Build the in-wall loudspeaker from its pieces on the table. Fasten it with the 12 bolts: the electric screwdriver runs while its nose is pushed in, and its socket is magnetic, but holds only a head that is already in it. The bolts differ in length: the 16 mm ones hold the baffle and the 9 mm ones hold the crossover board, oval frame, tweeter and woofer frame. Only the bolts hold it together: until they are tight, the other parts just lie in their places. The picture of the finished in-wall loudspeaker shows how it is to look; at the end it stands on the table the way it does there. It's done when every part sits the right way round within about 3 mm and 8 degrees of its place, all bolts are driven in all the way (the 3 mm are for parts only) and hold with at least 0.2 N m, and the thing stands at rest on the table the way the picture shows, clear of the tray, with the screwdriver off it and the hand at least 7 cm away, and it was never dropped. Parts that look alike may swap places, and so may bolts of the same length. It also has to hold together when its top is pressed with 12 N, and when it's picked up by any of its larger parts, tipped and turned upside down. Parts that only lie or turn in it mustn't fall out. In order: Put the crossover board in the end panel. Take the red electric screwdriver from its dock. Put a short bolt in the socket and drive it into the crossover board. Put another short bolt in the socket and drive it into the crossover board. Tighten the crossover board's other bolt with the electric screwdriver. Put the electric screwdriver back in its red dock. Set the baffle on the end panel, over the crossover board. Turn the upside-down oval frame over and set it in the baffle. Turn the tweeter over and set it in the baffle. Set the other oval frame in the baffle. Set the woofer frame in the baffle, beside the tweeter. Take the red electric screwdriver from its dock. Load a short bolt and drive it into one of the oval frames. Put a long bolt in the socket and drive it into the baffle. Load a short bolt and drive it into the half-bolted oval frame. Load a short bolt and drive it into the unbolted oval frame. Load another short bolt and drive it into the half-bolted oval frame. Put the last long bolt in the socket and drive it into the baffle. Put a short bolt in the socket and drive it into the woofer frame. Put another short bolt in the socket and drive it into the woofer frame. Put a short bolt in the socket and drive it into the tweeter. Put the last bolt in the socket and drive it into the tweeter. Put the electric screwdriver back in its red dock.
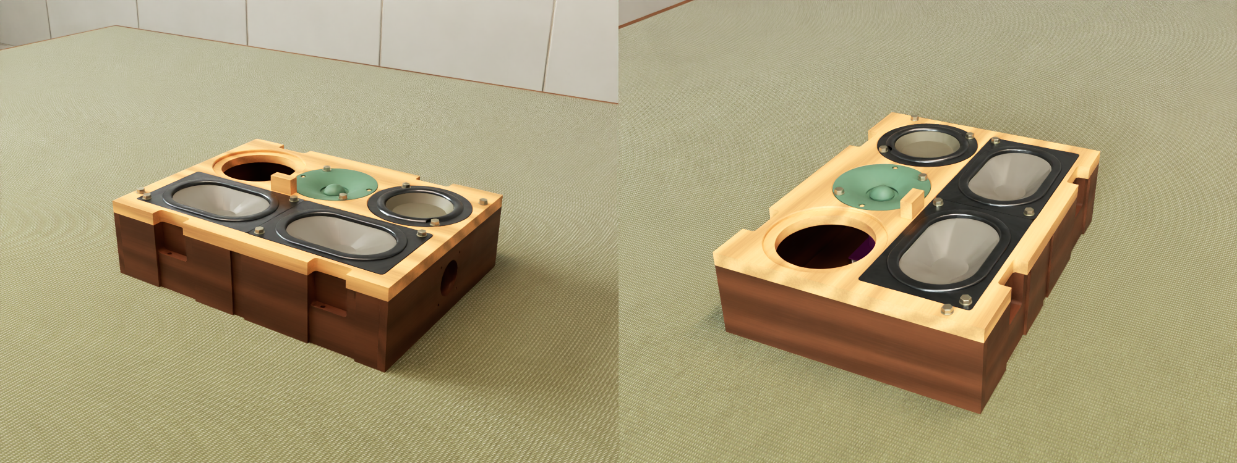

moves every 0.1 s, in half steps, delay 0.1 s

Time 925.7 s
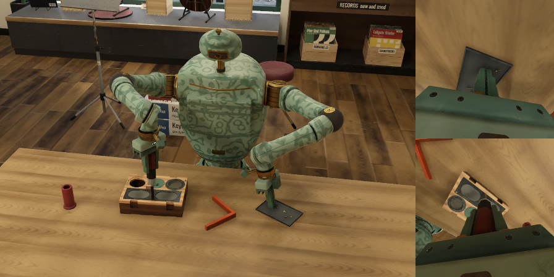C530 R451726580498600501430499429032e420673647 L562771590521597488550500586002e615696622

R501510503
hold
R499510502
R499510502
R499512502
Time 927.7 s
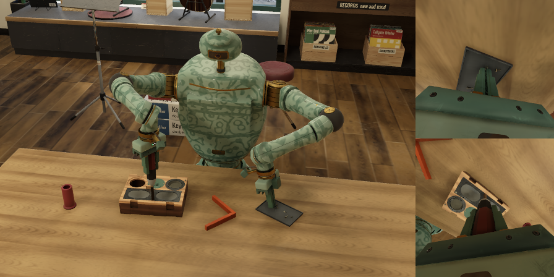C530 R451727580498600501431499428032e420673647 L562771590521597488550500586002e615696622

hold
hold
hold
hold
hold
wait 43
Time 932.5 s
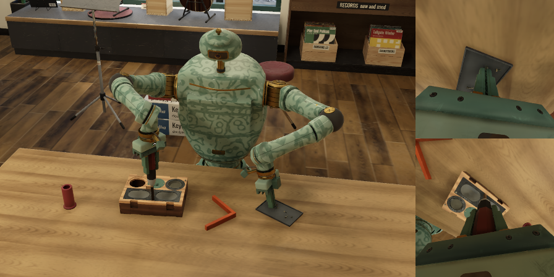C530 R451727580498600501430499429032e420673647 L562771590521597488550500586002e615696622

hold
hold
hold
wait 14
R499506502
R499500502 L502496501
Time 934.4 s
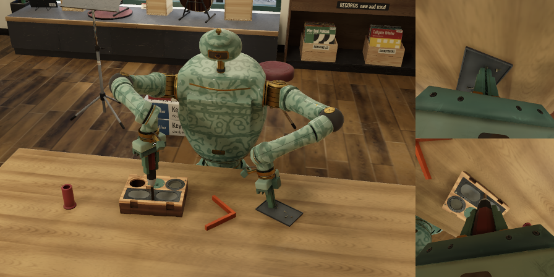C530 R451727580498600501430499429032e420673647 L562771590521597488550500586002e615696622

R503486504503502499500 L501488503502500501500
R510472507501504498500 L495480504504500502500
R529458517500510500500 L482474509508498511500
R553446527500518500500 L466472514516494522500
R575456534500524500500 L444474521527490534500
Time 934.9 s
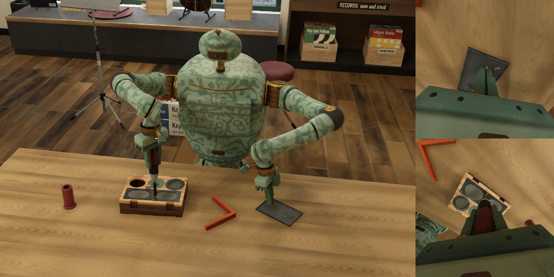C530 R455721582498600501426499432032e421671647 L560767591516598493550498587002e616695623

R589470537500530500500 L424478526539488547500
R596482540500532500500 L408476529546484555500
R600484542500534500500 L401472530551484558500
R600484542501534498500 L399470534553484559500
R597482543501534498500 L399466534556484558500
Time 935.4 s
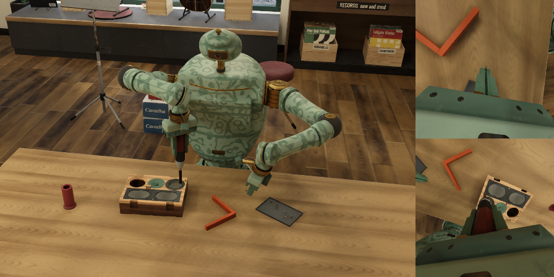C530 R479715592498600502411499455032e429666646 L539760598473592529542484589002e614702622

R598480541500534500500 L405464532557484556500
R599476540500534500500 L411464529555486551500
R592476536500532500500 L426468522547490544500
R577482533500528500500 L443474518536494534500
R554494526500520500500 L464480513523496521500
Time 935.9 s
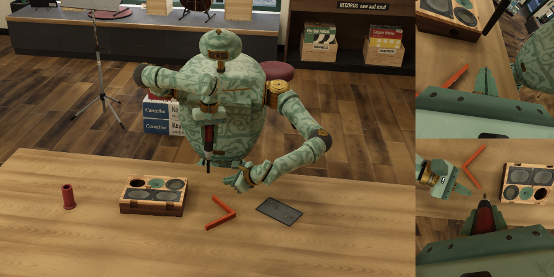C530 R505710603499600502401499486032e447662643 L516750605435548559545461581002e606720620

R530504516499512497500 L482484509511498510500
R512508508 L494488504
R503506504 L498494504502500501500
R501502503
hold
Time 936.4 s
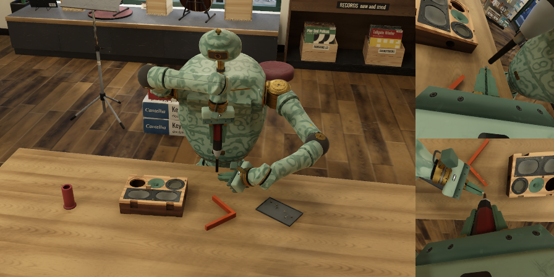C530 R509712605500600502400500491032e448663642 L514748605433542561546459579002e605721620

hold
hold
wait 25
R502498501500510500504
R509500496500542500500
R513504493500572500500
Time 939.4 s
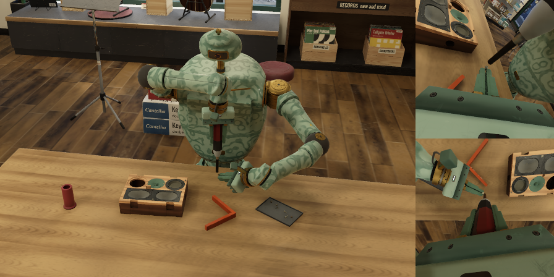C530 R510712605500600502400500503032e449663642 L514748606433542561546459579002e605722620

R509508496501588503500
R502508501500566500500 L500496500
R499502502500490500500
R499498502500418500500
R502500501499384502500
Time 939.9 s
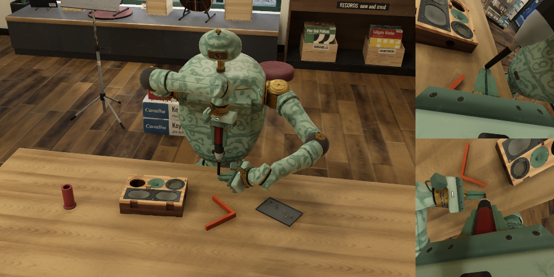C530 R511714604500600503402500519032e451664641 L513748605433542561546459579002e605721620

R502500501500380500500 L502496501499500502500
R500498500500380500500 L499498502495500504500
R499498502500394500500 L499498502490500506500
R501498503500436500500 L498500499481500511490
R501498503500492500500 L499500497475500514500
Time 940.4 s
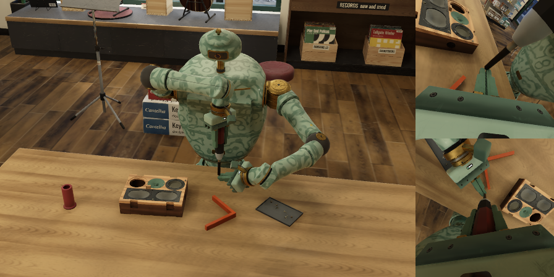C530 R511714603498600502424500435032e451663642 L513748605431543559547464581002e606722620

R499498502500554500500e498510495 L497500496471500517500
R499498502500598500500 L497498496471500517504
R499498502500618500500 L499498497474500516500
R500498504500622500500 L498496499477500513500
R500498504500622500500 L500496500484500510500
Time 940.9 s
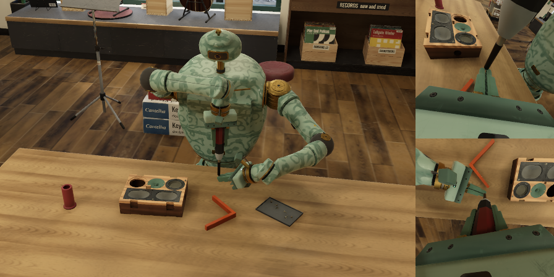C530 R511714604500600502400500507032e450665641 L513748604425546547550494586002e611724623

R498498504500606500500
R499498502502564501500
R498498504501508503500
R501498503501446503500 L502498501499500502500
R501498503501400503500
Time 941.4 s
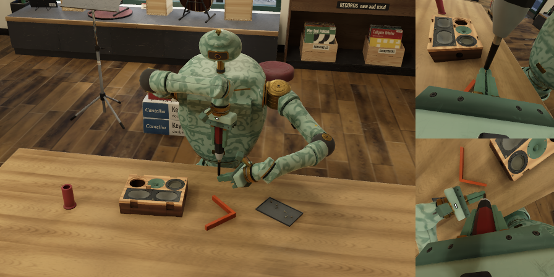C530 R511714604502600502411501546032e450666641 L513748604424546545550498586002e612724624

R501500503501382503500
R501500503500380500500
R501500503500378500500
R501500503500392500500
R501500503500436500500
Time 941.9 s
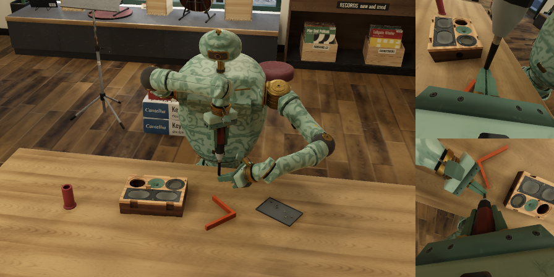C530 R511714603498600501416499446031e451664642 L513748604424546545550498586001e612724624

L499496502500500500490
hold
R502496501
R502498501
R502496501
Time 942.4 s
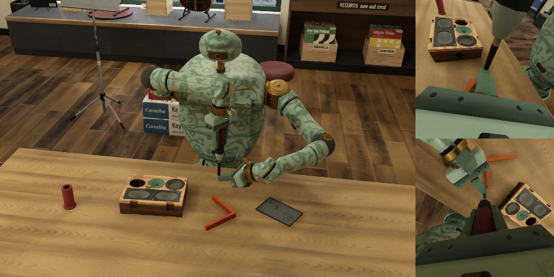C530 R511715603497600501426499432032e451664642 L513748604424546545550498586000e612724624

hold
hold
hold
hold
R499496502501500498490
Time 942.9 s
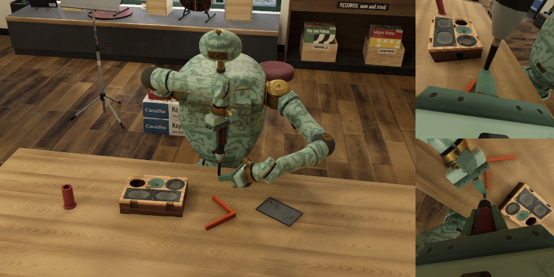C530 R511714603498600501426499432032e451664642 L513748604424546545550498586000e612724624

R501496503
hold
hold
R501498503
R501496503
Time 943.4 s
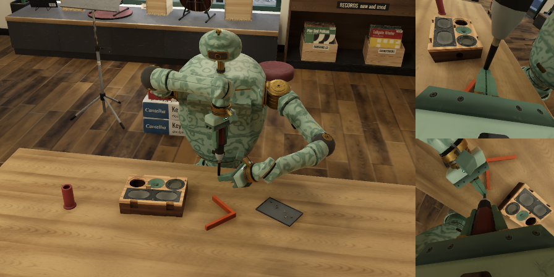C530 R511714603497600501426499432031e451664642 L513748604424546545550498586001e612724624

hold
hold
hold
hold
R501494503
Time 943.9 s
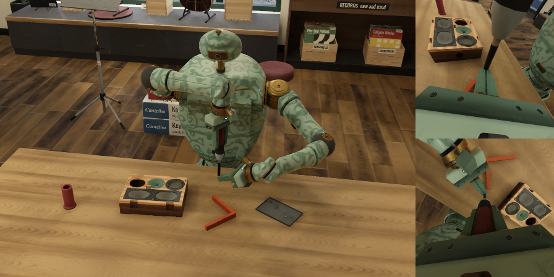C530 R511714603497600501426499432032e451664642 L513748604424546545550498586001e612724624

hold
hold
hold
hold
hold
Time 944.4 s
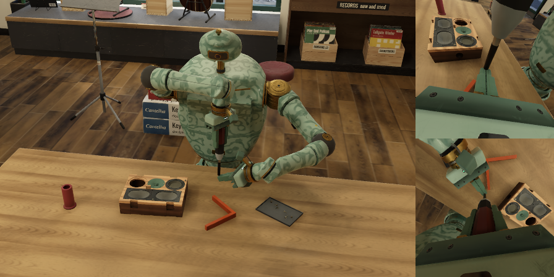C530 R511714603497600501426499432032e451664642 L513748604424546545550498586001e612724624

hold
R501496503501500498504
R501494503
R501492503
R501490503 L501498503515500492500
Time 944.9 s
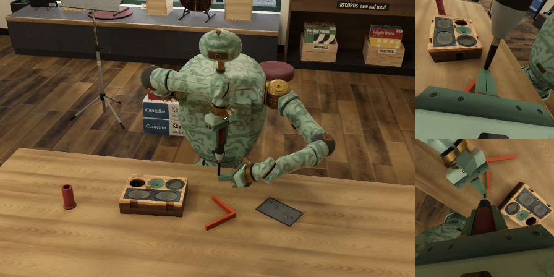C530 R511714603498600501426499432032e451664642 L513748604424546545550498586000e612724624

L503498508538500479500
R500494504 L504500509548500473500
R500498504 L504498509545500474500
R502500505 L504498506530500482500
R501502503 L501496503514500491504
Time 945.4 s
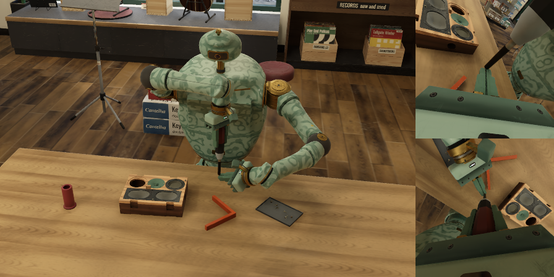C530 R511714603498600501426500432032e451664642 L514748606432542560547463580001e607723621

R499502502500530500500
R497502501500578500500 L499496502
R497502501500610500500 L499496502500500500504
R497500501502620501500
R497500501500620500500 L502496501498500504490
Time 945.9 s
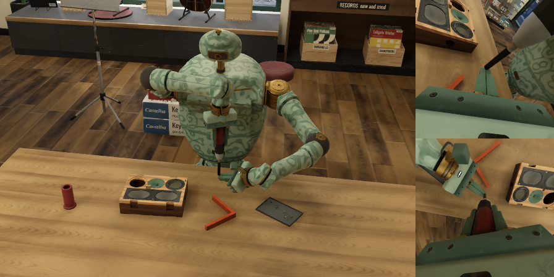C530 R511714604500600503400500494031e451665641 L514748605433542561546459579001e605722620

R497500501500620500500 L500498500495500506500
R498498499500590500500 L500498500486500509500
R500496500498544499500 L497502501478500511500e515496506
R502496501498482499500 L498502499473500513500
R501496503500494500500 L501496503506500496500e494504499
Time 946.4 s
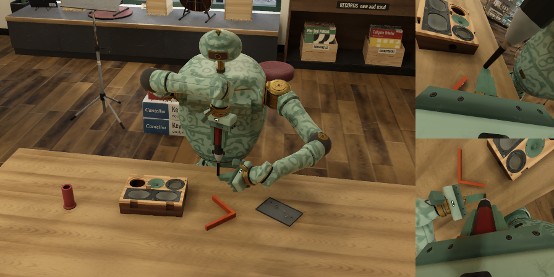C530 R511715604501600503415499552032e450665641 L514748605430544556548472583000e607722621

hold
L499498502512500495500
R499496502
hold
hold
hold
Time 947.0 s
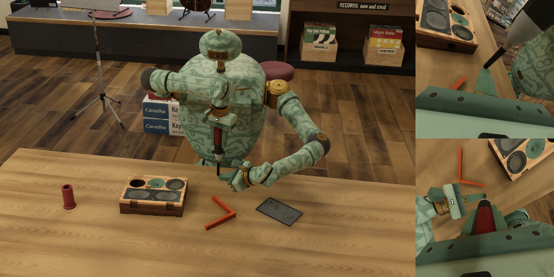C530 R511714604501600503414499551032e451665641 L514747605431543558547466581000e606723621

R499496502498504499500 L501500503504500497500
R501494503498506499500 L500500504
L496500503492500503500
R501496503498494499500 L497500501479500510500
R503496504499452497500 L499500497472500515500
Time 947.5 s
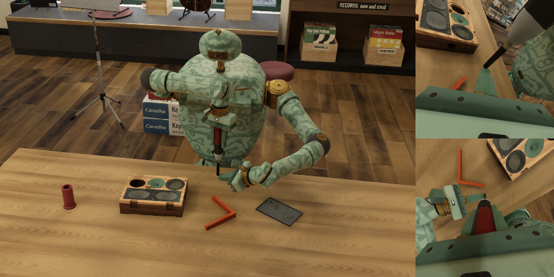C530 R510714604500600502415499552032e450665641 L514748605430544556548471583000e607723621

R504496502501408498500 L496500498471500517500
R504496502501384498500 L496500498471500517500
R504496502499380497500 L496498498475500514500
R504496502499378497500 L496498498483500511500
R504496502499386497500 L498498499490500506500
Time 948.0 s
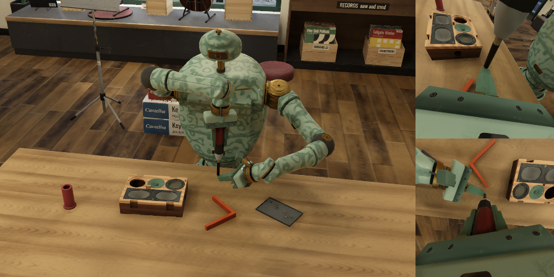C530 R511714603498600503409499460032e451663642 L513748605424546546550496586000e612725624

R504498502499428497500 L499498502
R502496501499480497500
R502496501499544497500
R500496500499592497500
R500498500499616497500
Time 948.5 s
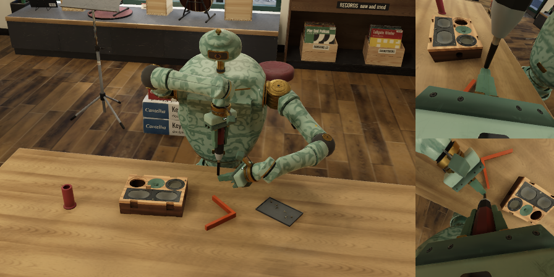C530 R511714603497600502413499450032e451663642 L513748604424547545550498587000e612725624

R500498500499622497500
R499498502499622497500
R501498503498614499500
R501498503498574499500
R502496501498530499500
